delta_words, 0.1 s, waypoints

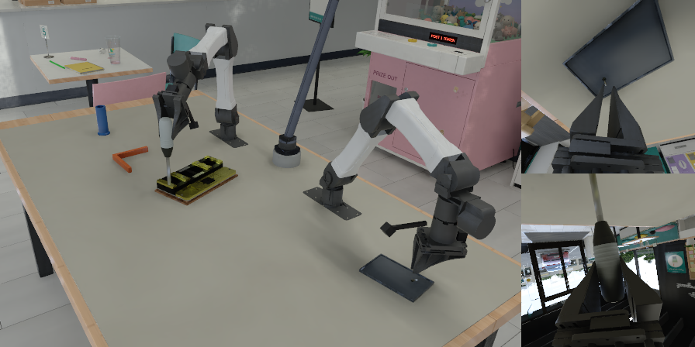R -254 523 1256, -26 49 -83, 95 0 -30, 37. L 383 683 876, 0 100 0, 4 0 100, 13. Camera 723, 1 45 89, 100 -3 0

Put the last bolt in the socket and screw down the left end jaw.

R tipaway 0 close 10 L right 2 down 1 near 2 ccw 10
